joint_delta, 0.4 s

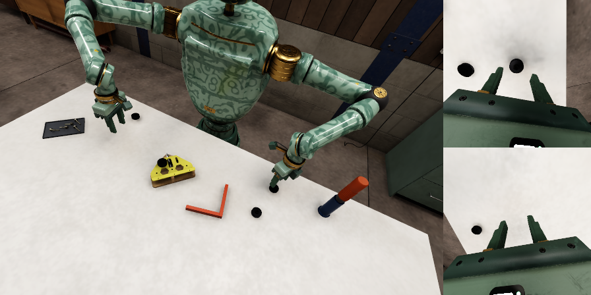R joints 117 43 -118 107 -107 83 -65, 490 -216 133, 0 0 -100, 98 18 0, 43. L joints 89 92 -101 127 -128 85 -107, 338 410 66, 0 0 -100, -87 50 0, 58. Torso joints 261. Base. Camera 852 313 711, -63 -19 -75, -44 89 14

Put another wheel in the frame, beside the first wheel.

L472479482479491451528500 B500500500
